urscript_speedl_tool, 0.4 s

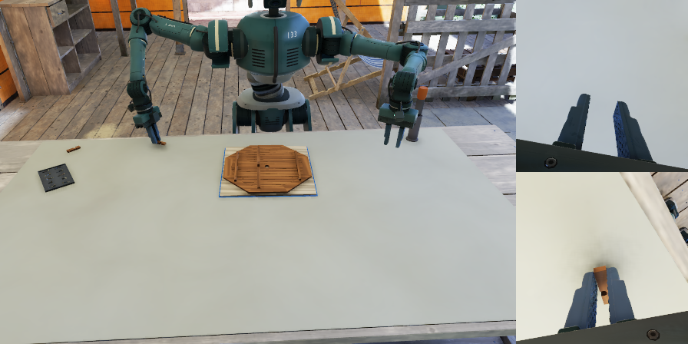R -420 763 1393, 20 98 -9, 39 0 92, 13. L 437 652 1151, 0 100 0, -86 0 52, 28. Base. Camera 793, -1 55 83, 100 1 0

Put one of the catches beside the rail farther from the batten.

speedl(in_tool([-0.151, -0.006, -0.057, -0.06, -0.19, -0.52]), a=5) # right
rq_move(254) # right
speedl(in_tool([0.000, 0.000, 0.000, 0.00, 0.00, 0.00]), a=5) # left
rq_move(191) # left
set_base([0.000, 0.000, 0.000])
